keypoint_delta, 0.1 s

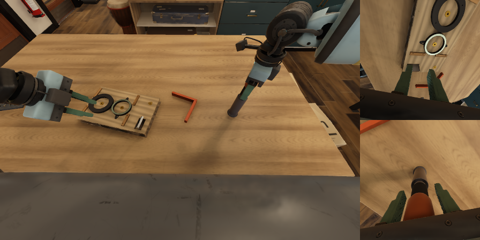R 246 343 331, 0 100 0, 52 0 86, 58. L -281 316 233, 31 90 31, 16 -38 91, 30. Base. Camera 490, 0 86 51, 100 0 0

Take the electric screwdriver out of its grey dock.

R500500500500500500500500500 L500500500 B500500500
